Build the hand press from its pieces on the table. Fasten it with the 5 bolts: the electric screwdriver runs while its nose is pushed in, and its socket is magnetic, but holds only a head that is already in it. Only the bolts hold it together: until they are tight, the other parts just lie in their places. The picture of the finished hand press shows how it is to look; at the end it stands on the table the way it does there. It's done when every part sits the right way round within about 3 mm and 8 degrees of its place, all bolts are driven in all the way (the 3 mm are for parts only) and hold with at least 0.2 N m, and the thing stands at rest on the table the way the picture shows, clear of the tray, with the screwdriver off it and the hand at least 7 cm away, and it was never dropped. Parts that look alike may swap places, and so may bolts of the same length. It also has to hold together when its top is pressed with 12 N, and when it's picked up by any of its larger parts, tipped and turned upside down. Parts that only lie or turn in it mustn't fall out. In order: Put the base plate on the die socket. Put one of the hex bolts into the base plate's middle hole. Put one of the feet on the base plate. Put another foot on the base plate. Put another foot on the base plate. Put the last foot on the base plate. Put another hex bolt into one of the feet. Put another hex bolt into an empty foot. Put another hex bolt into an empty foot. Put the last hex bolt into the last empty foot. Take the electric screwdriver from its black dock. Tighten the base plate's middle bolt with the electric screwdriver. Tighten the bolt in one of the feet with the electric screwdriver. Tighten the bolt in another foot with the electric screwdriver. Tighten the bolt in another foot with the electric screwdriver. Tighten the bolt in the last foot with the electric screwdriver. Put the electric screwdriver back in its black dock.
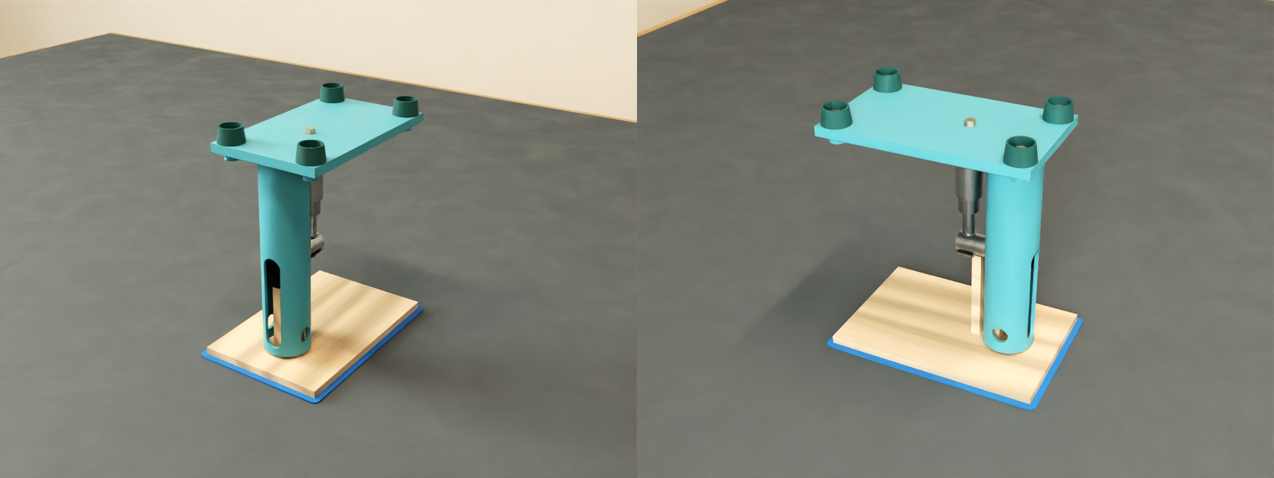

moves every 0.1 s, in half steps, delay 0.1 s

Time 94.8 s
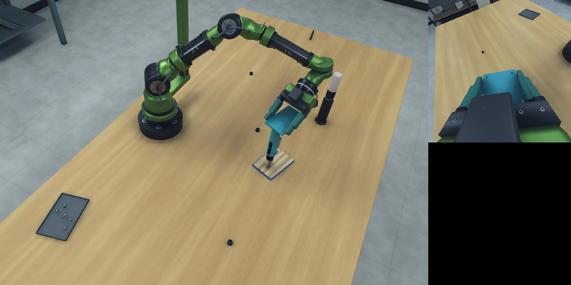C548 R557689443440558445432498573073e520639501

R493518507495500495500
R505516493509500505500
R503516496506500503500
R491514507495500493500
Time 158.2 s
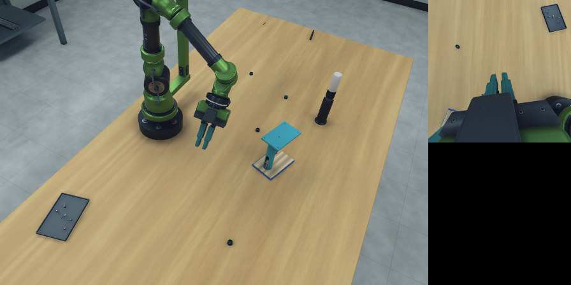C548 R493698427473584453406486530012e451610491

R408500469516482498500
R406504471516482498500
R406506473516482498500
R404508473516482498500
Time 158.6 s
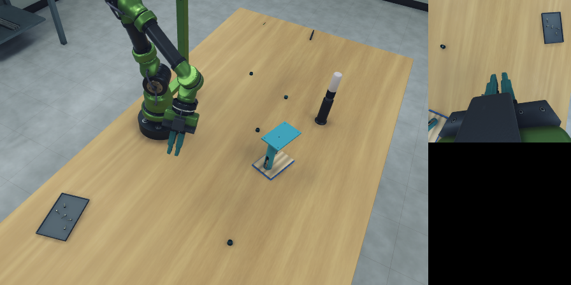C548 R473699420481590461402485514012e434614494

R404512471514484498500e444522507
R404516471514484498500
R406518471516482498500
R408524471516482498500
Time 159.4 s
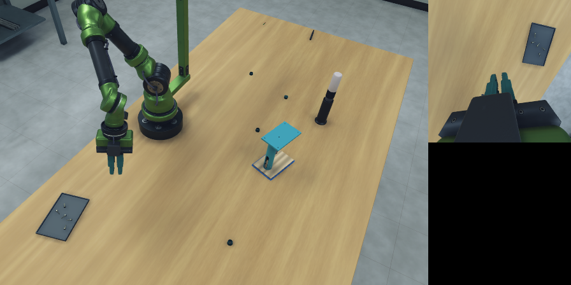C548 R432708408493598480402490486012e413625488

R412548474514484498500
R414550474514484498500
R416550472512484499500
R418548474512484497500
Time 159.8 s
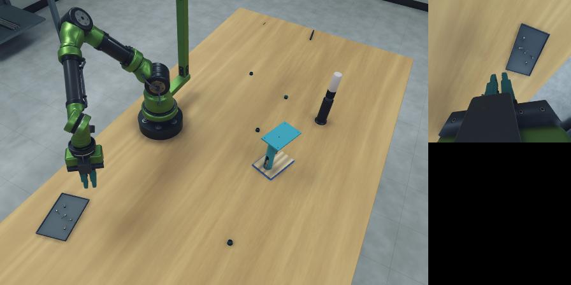C548 R413719403497599490404494473012e403636479

R422546475512484499500
R433546480510486499500
R448548486508490499500
R467542492
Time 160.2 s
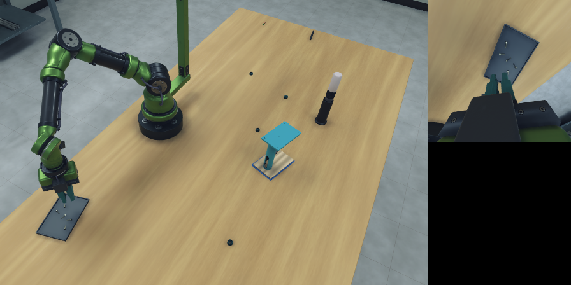C548 R397729398500600499407499462012e398646471

R487532495
R498518498
R502506500500500500500
hold
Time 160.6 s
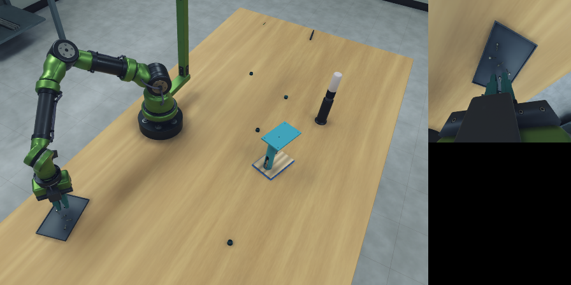C548 R395735397500600500408500462012e397649469

hold
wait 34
R500502500
R500506500500498500500
R502512498
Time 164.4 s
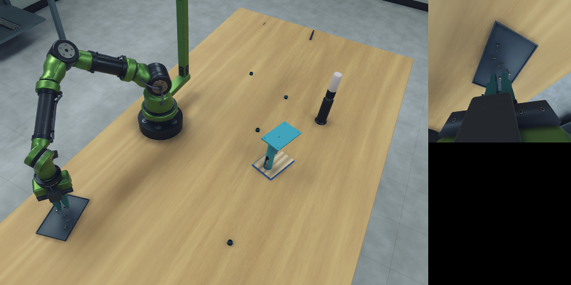C548 R395736397500600500408500461012e397649469

R504518498502496500500
R504520500502496500500
R502516500500496500500
R502512500
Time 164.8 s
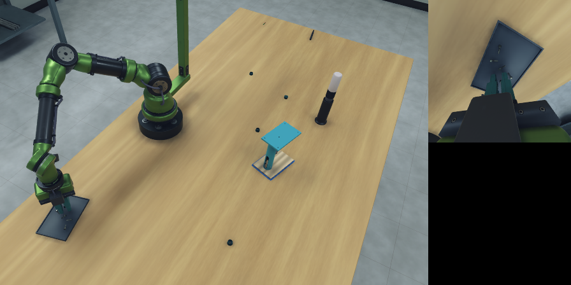C548 R395739397500600501409500458012e396651468

hold
hold
R500498500500500500488
hold
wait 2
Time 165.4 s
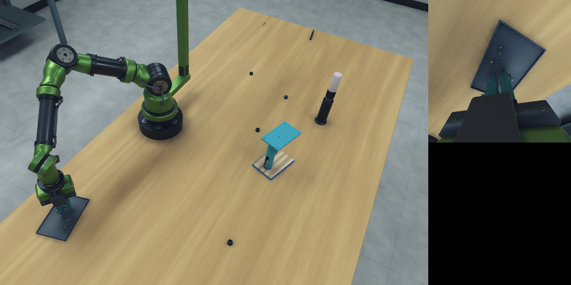C548 R396740397500600501409500458012e396652468

hold
hold
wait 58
R500492500
R502480498
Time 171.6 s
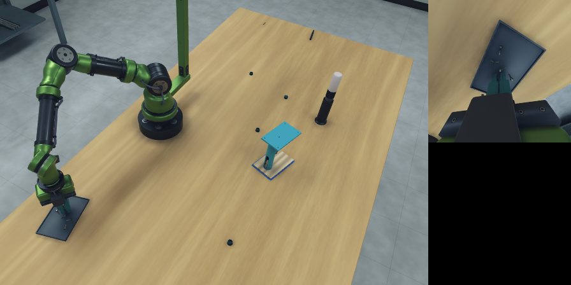C548 R396740397500600501409500458006e396651468

R509462493496502502500
R519446490493506505500
R532434484487508506500
R545426476483510508500e522458519
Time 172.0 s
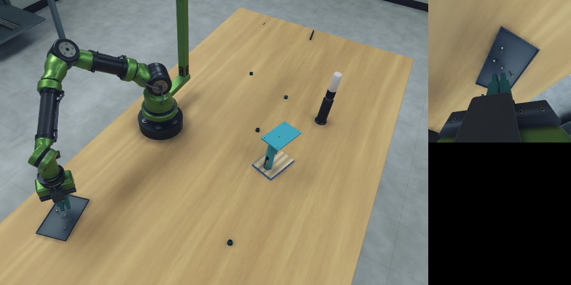C548 R399730395497600496408496461006e399644470

R555422471479512511500
R557422469477514511500
R559424469477514511500
R561424468477514509500
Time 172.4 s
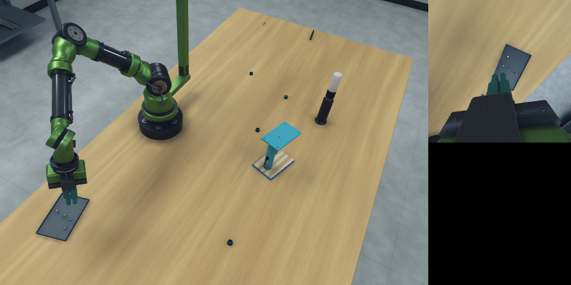C548 R410714389489597481406483471006e407634474

R565424470475514509500
R569428473475512509500
R576434483475512509500
R583440490473510507500
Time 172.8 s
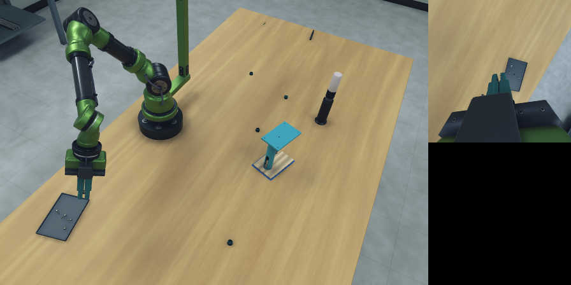C548 R425698383479591464405472485006e418624476

R588448497472508503500
R589454503472508501500
R593462507474508501500e559470523
R596470511474506501500
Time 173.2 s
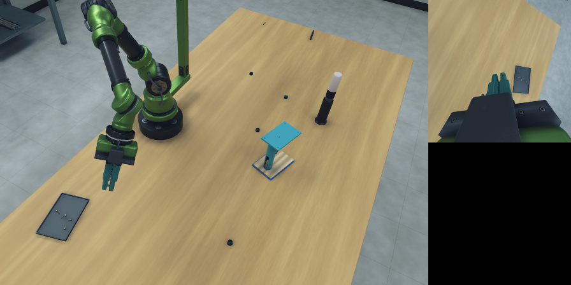C548 R445686383474581448406467497006e432616481

R599476516474502499500
R599478522474502499500e555482522
R598484524474502499500
R596488527475500497500
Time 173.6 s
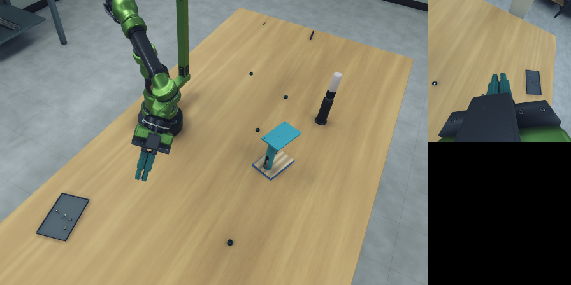C548 R464682386472571435406467505006e442612485

R596492529475498497500
R598494528477498497500
R599496532477498495500
R597496537477498495500
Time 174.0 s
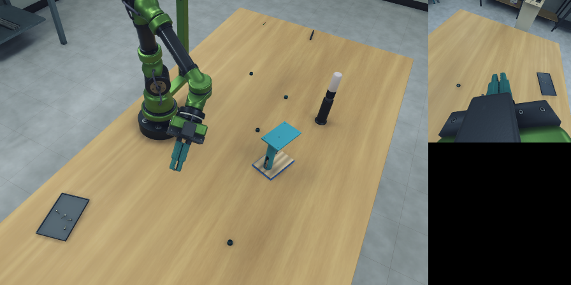C548 R488679393475556421405471510006e458610489

R595498539477496495500
R594502541479494494500
R592504545481494494500
R594504547481492492500e575514537
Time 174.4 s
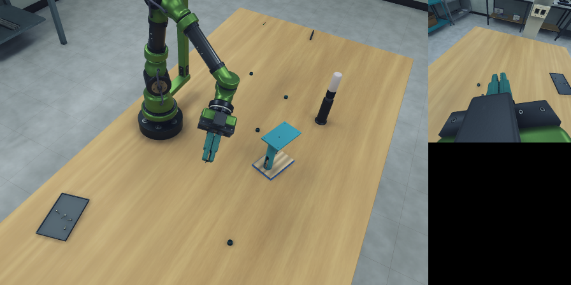C548 R509680402480543412403477511006e472611494

R593506549481492492500
R591506553483490492500e556516529
R586508560485488492500
R584510564487486492500e537514520
